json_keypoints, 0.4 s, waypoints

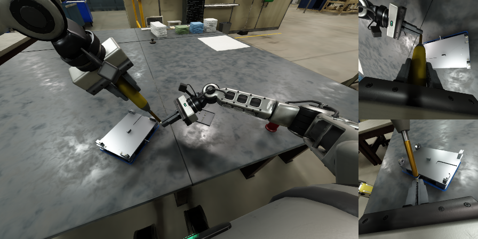R 443 -72 93, 0 89 -46, 100 1 0, 2. L 442 14 258, 30 -35 -89, -18 89 -41, 34. Base. Head -18 47. Camera 116 -25 460, 65 -21 -73, -31 -95 0
{"right": {"points": [443.8, -177.9, 148.2, 432.2, -71.7, 92.6, 454.4, -71.5, 92.7]}, "left": {"points": [406.1, 56.1, 364.3, 437.3, 38.1, 246.7, 446.9, -9.8, 268.8]}, "base": [0.0, 0.0, 0.000], "head": [-0.317, 0.818]}

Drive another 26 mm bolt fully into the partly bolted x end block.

{"right": {"points": [443.9, -174.7, 157.0, 431.2, -68.4, 101.5, 455.6, -68.2, 101.6]}, "left": {"points": [405.6, 56.2, 365.3, 440.0, 23.1, 254.8, 443.6, 5.3, 263.1]}, "head": [-0.316, 0.818]}
